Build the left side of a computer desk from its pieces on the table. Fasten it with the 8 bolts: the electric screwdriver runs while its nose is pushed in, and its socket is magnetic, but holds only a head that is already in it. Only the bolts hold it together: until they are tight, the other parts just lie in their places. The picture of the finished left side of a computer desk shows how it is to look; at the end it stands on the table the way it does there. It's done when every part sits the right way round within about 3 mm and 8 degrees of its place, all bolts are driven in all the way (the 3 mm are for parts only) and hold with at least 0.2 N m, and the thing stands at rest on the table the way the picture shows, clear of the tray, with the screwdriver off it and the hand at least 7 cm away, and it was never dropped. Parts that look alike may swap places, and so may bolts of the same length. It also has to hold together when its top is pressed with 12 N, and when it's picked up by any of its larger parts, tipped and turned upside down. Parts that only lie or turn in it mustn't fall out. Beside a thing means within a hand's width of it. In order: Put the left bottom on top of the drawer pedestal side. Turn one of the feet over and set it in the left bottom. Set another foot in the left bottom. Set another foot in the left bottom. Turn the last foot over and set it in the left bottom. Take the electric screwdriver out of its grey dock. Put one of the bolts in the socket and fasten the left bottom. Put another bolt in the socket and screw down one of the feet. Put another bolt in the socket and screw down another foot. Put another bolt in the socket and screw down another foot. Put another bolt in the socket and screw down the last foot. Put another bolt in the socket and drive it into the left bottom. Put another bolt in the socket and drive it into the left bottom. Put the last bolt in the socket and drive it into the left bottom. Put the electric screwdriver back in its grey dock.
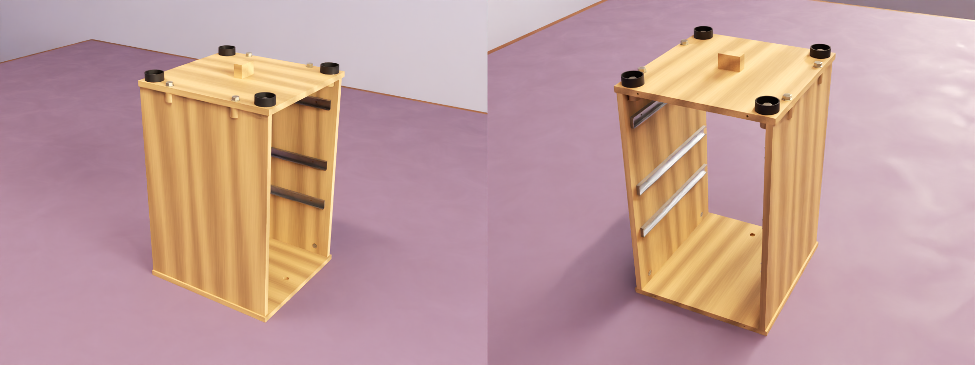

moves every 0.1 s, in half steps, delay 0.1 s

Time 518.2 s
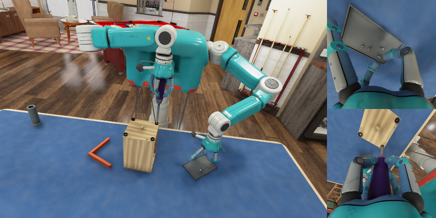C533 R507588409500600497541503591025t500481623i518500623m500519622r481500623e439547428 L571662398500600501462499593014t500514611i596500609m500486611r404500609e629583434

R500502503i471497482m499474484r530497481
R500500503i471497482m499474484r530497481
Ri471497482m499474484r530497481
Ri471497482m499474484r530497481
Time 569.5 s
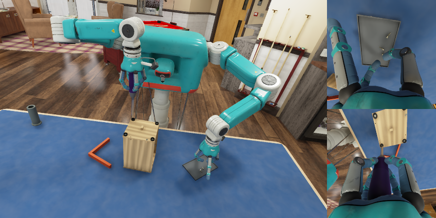C533 R480585412502600502409503459025t500481623i518500623m500519622r481500623e413544436 L567662391500600501600500492011t500512611i593500611m500488611r404500609e622577427

Ri471496482m498474484r530496481
Ri471496482m498474484r530496481
Ri471496482m498474484r530496481
Ri471496482m498474484r530496481
Ri471496482m498474484r530496481
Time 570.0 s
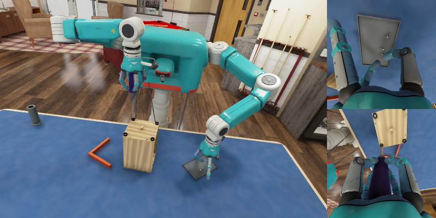C533 R480585412502600502409503459025t500481623i518500623m500519622r481500623e413544436 L567662391500600501600500492011t500512611i593500611m500488611r404500609e622577427

Ri471496482m498474484r530496481
Ri471496482m498474484r530496481
Ri472496482m498474484r530496481
Ri472496482m498474484r530496481
R502498503i471496482m498474484r530496481
R502500503i471496482m498474484r530496481
R502502506i472496482m498474484r530496481
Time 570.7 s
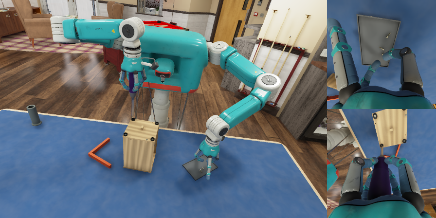C533 R480585412502600502409503459025t500481623i518500623m500519622r481500623e413544436 L567662391500600501600500492011t500512611i593500611m500488611r404500609e622577427

R502506506i472496482m498474484r530496481
R502508506i472496482m498474484r530496481
R501506504i472496482m498474484r530496481
R500504503i472496482m498474484r530496481
